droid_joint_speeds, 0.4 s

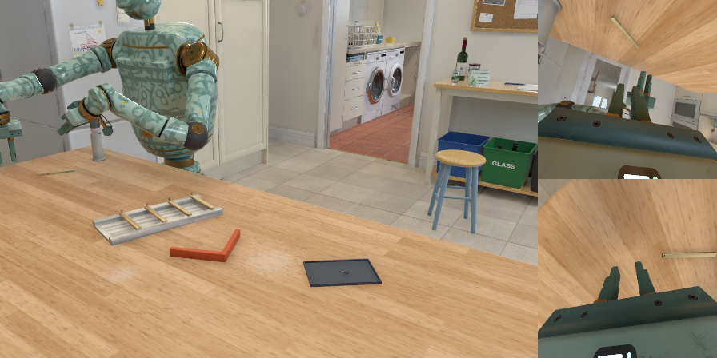R joints 84 12 -70 53 104 -114 2, 634 -123 832, -1 -1 -100, -96 28 1, 28. L joints 49 30 -36 112 97 -81 2, 510 31 925, 21 -80 -56, 96 28 -4, 13. Torso joints 247. Base. Camera 1307 1425 1286, -76 -56 -33, -59 81 1

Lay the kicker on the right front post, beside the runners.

[-0.06, 0.09, -0.01, 0.34, 0.05, -0.10, -0.22, 0.71, 0.14, 0.21, -0.13, 0.13, 0.08, -0.22, 0.45, 0.88, 0.000, 0.000, 0.000, 0.000]
